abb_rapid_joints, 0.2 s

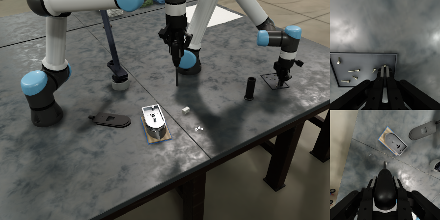R joints 43 21 63 83 90 108, 435 115 364, -1 -1 -100, -91 -42 1, 35. L joints -50 20 118 138 90 -159, 491 722 28, 0 0 -100, 95 -33 0, 2. Camera 1306 -400 865, -70 36 -62, 49 87 -5
T_ROB_R: MoveAbsJ [43.0,20.6,62.8,83.1,89.6,107.9], vmax, fine, tool0;
T_ROB_R: g_MoveTo 35.5;
T_ROB_L: MoveAbsJ [-49.9,20.4,118.1,138.4,90.0,-158.9], vmax, fine, tool0;
T_ROB_L: g_MoveTo 1.9;

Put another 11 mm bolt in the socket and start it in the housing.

T_ROB_R: MoveAbsJ [43.0,20.6,62.7,82.9,89.6,107.9], vmax, fine, tool0;
T_ROB_R: g_MoveTo 0.0;
T_ROB_L: MoveAbsJ [-49.9,20.5,118.1,138.5,89.9,-158.9], vmax, fine, tool0;
T_ROB_L: g_MoveTo 0.0;
